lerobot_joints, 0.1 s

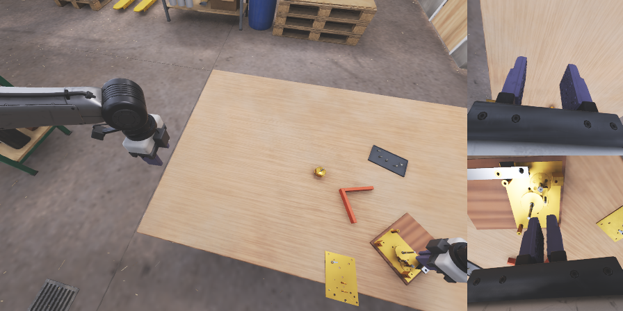R joints 71 96 -100 114 78 -65 -25, 309 -538 116, -2 -3 -100, -73 69 0, 8. L joints 120 51 -124 119 102 -73 -29, 450 250 294, 0 0 -100, 100 0 0, 45. Torso joints 345. Base. Head 8 60. Camera 226 10 718, 50 7 -87, 14 -99 0
{"right_j1.pos": 71.5, "right_j2.pos": 95.5, "right_j3.pos": -100.1, "right_j4.pos": 114.4, "right_j5.pos": 78.1, "right_j6.pos": -65.3, "right_j7.pos": -24.9, "right_grip.pos": 9, "left_j1.pos": 120.3, "left_j2.pos": 50.8, "left_j3.pos": -124.3, "left_j4.pos": 119.0, "left_j5.pos": 102.1, "left_j6.pos": -72.7, "left_j7.pos": -29.2, "left_grip.pos": 48, "t1.pos": 345.5, "forward.pos": 0.0, "left.pos": 0.0, "turn_left.pos": 0.0, "pan.pos": 8.3, "tilt.pos": 59.9}

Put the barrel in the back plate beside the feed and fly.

{"right_j1.pos": 71.5, "right_j2.pos": 95.2, "right_j3.pos": -100.0, "right_j4.pos": 114.4, "right_j5.pos": 78.0, "right_j6.pos": -65.5, "right_j7.pos": -25.1, "right_grip.pos": 37, "left_j1.pos": 120.3, "left_j2.pos": 50.8, "left_j3.pos": -124.3, "left_j4.pos": 119.0, "left_j5.pos": 102.1, "left_j6.pos": -72.7, "left_j7.pos": -29.2, "left_grip.pos": 48, "t1.pos": 345.5, "forward.pos": 0.0, "left.pos": 0.0, "turn_left.pos": 0.0, "pan.pos": 8.3, "tilt.pos": 59.9}
